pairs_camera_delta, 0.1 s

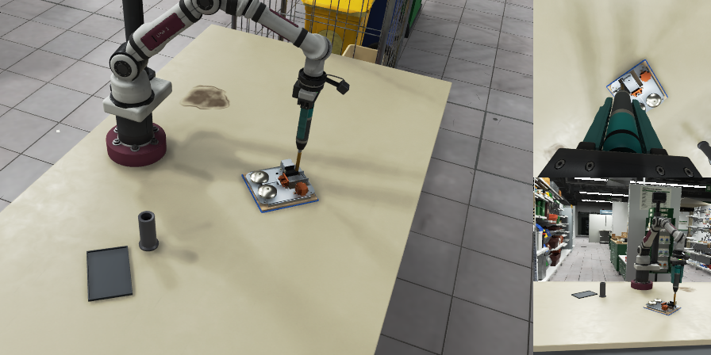R 98 -128 1550, -9 75 66, -33 60 -73, 35. Camera 1820, 7 -76 -64

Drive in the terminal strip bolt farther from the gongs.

position x=+0 y=+0 z=+0 rotation rx=+0.0 ry=+0.0 rz=-0.1 grip=-3
